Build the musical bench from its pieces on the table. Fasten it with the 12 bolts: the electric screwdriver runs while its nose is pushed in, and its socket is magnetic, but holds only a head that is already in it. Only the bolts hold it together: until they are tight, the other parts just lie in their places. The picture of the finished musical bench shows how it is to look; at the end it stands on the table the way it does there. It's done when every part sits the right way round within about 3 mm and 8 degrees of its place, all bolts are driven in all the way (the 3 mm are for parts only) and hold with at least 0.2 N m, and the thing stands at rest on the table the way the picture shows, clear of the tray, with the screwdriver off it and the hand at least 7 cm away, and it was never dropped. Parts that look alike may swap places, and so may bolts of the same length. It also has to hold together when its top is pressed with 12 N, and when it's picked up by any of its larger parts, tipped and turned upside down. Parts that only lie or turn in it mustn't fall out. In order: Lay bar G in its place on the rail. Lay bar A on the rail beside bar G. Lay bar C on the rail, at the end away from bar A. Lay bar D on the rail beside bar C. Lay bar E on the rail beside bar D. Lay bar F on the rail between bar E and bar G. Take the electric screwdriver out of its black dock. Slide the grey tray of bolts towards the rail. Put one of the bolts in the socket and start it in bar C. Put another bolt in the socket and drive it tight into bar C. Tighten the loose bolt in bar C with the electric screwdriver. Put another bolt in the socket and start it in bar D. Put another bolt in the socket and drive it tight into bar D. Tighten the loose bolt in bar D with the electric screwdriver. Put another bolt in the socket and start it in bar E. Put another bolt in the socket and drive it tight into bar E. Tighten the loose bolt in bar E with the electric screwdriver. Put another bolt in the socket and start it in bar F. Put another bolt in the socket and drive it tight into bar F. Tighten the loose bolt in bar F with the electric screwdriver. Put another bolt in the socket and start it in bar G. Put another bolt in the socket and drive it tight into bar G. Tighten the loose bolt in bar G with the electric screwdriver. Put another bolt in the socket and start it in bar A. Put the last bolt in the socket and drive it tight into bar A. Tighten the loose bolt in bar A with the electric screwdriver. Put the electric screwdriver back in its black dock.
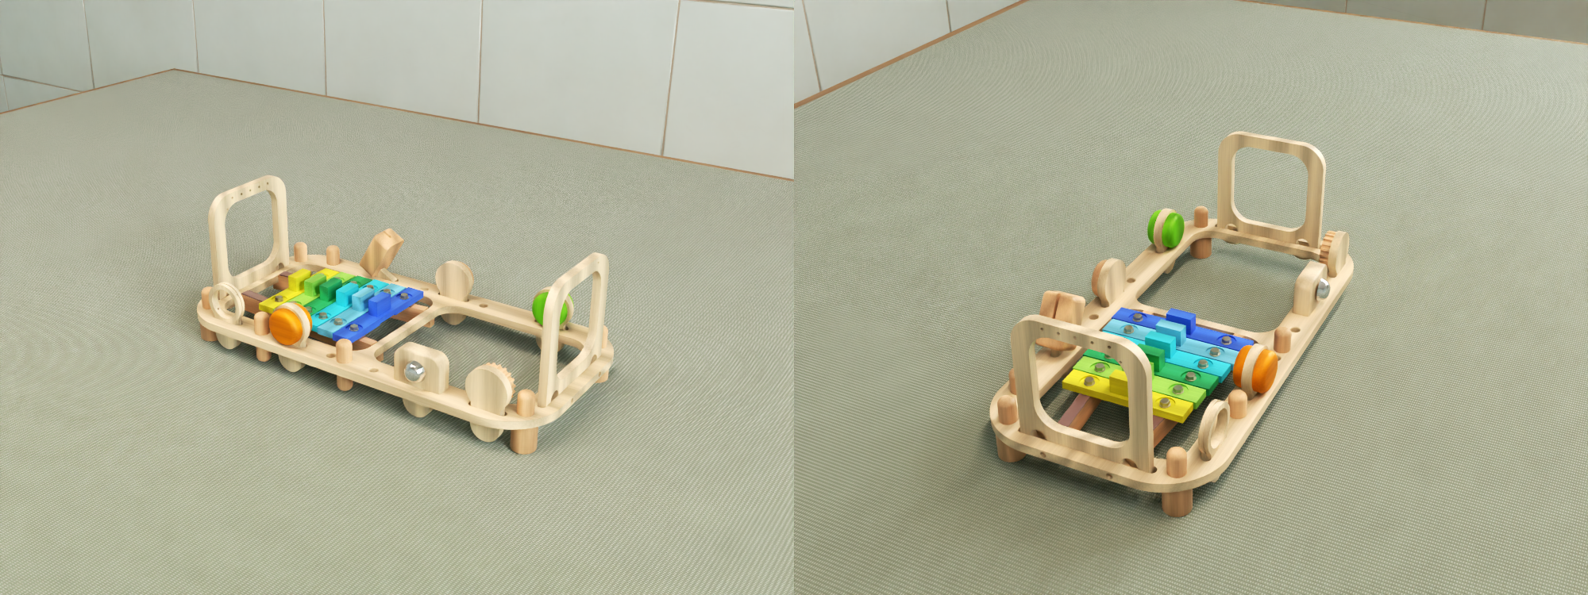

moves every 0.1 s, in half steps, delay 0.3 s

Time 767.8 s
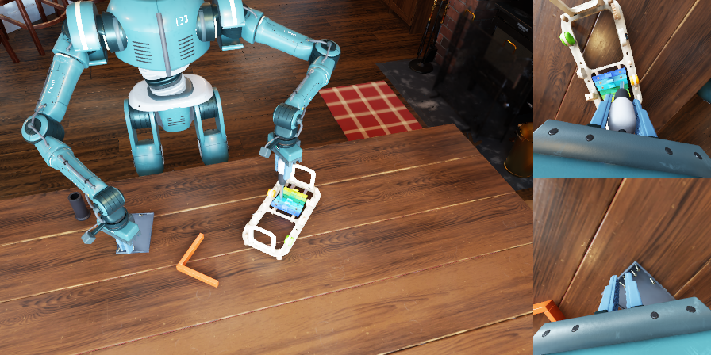C546 R402767421498600497413500549012e347698472 L515737471499600499445500583034e547674540

L502512502
hold
hold
L500510500
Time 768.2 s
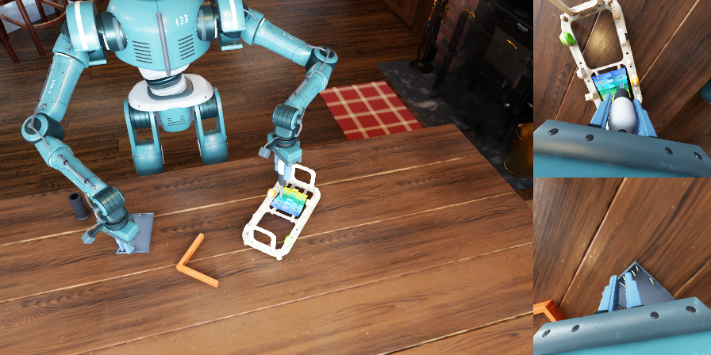C546 R402767421498600497413500549012e347698472 L515737471499600500445500583034e545681540

L500512500
hold
hold
hold
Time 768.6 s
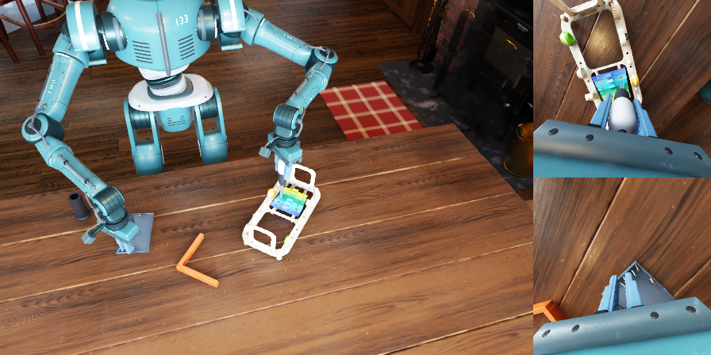C546 R402767421498600497413500549012e347698472 L515737471499600499445500583034e546681541

hold
hold
L502512500
hold
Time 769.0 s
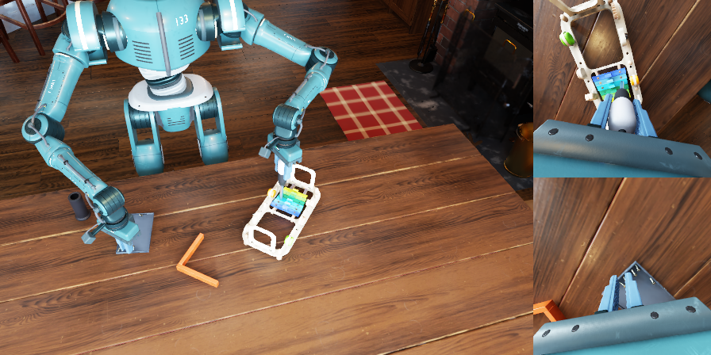C546 R402767422498600497413500549012e347698472 L515737471499600499445500583034e546681541

hold
hold
hold
hold
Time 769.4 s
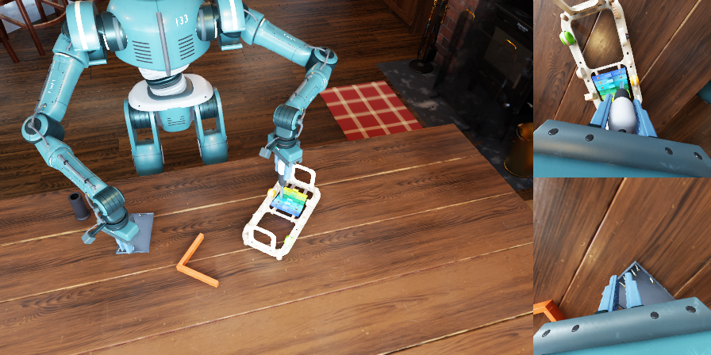C546 R402767422498600497413500549012e347698472 L515737471499600499444500583034e546681541

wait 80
R502502502
R505504505500498500500
R506504509500496500500
R506504509500496500500
R506504509
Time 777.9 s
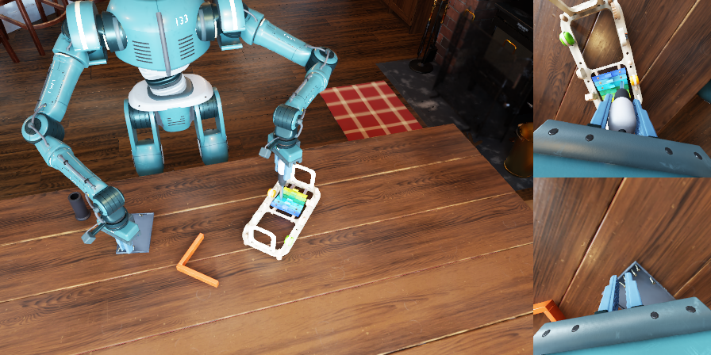C546 R403767422498600497413500549012e347698472 L515737471499600499445500583034e546681541

R508506509500498500500
R508504509
R508504509
R506504509
